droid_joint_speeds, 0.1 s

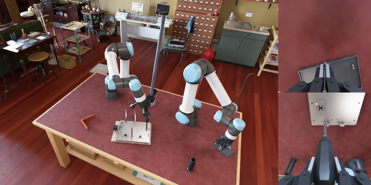R joints 38 16 86 109 71 -71, 425 131 276, -11 32 -94, -94 -34 -1, 32. L joints -72 0 135 127 88 60, 303 709 61, 0 -12 -99, -74 -66 8, 2. Camera 1371 488 1252, -72 -33 -61, -42 91 2

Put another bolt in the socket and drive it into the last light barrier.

[0.34, 0.03, -0.31, -0.15, 0.08, 0.37, 0.74, 0.18, -0.12, -0.07, -0.64, -0.06, -0.37, 1.00]
